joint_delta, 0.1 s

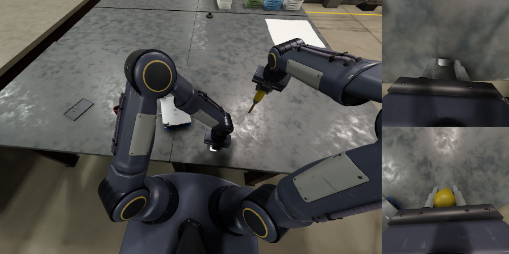R joints -32 16 -27 98 -32 51 44, 515 -252 257, 38 -17 -91, -42 -91 0, 34. L joints -35 54 13 107 -40 41 73, 324 -81 28, 0 0 -100, -12 -99 0, 46. Torso joints 453. Base. Camera 40 6 691, 51 6 -86, 11 -99 0

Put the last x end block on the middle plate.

R499499500499500502500466 L504501500501499494498500
